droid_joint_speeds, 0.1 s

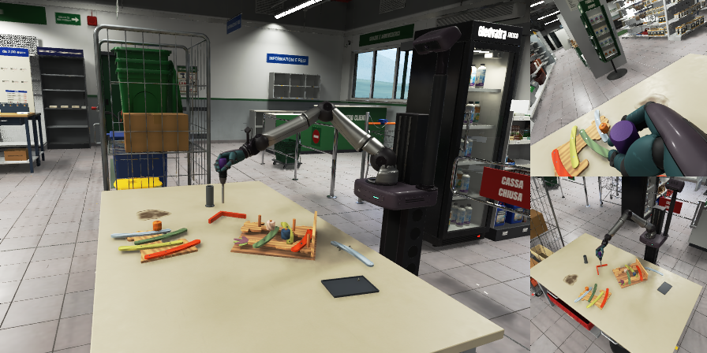R joints 50 54 40 72 41 12 -13, 766 -201 251, 55 62 -55, 74 -68 -2, 2, tips 15 39 123, 24 55 125, 6 55 124, -10 44 56, -22 42 51. Torso joints 642. Base. Camera 1203 1310 573, -38 -90 -22, -92 39 3

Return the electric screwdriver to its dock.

[-0.06, -0.01, -0.38, -0.34, 0.03, 0.09, 0.34, 1.00, 0.000, 0.000, 0.000, 0.000, 0.000, 0.000, 0.000, 0.000, 0.000, 0.000, 0.000, 0.000, 0.000, 0.000, 0.000, 0.000, 0.000, 0.000, 0.00]
